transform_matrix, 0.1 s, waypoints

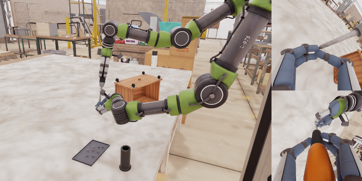R 713 61 280, -5 48 -88, -46 77 45, 19, tips 0 -19 144, 12 19 146, -12 15 146. L 698 124 146, 84 -36 -41, -14 -86 48, 0, tips 0 4 129, 12 -4 131, -12 -4 131. Base. Camera 247 913 565, 30 -89 -35, -94 -33 4
right matrix: -0.885 -0.463 -0.053 0.713 -0.430 0.765 0.479 0.061 -0.181 0.447 -0.876 0.280; gripper: 0.019; thumb: 0.000 -0.019 0.144; index: 0.012 0.019 0.146; middle: -0.012 0.015 0.146
left matrix: 0.528 -0.137 0.838 0.698 0.350 -0.864 -0.362 0.124 0.773 0.485 -0.408 0.146; gripper: 0.000; thumb: 0.000 0.004 0.129; index: 0.012 -0.004 0.131; middle: -0.012 -0.004 0.131
base: 0.000 0.000 0.000

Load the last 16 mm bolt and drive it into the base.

right matrix: -0.855 -0.515 -0.054 0.714 -0.475 0.739 0.478 0.061 -0.206 0.434 -0.877 0.280; gripper: 0.004; thumb: 0.000 -0.001 0.137; index: 0.012 0.004 0.140; middle: -0.012 0.001 0.141
left matrix: 0.525 -0.138 0.840 0.698 0.345 -0.868 -0.358 0.124 0.778 0.478 -0.408 0.146; thumb: 0.000 0.003 0.128; index: 0.012 -0.002 0.130; middle: -0.012 -0.001 0.130
base: 0.000 0.000 0.001
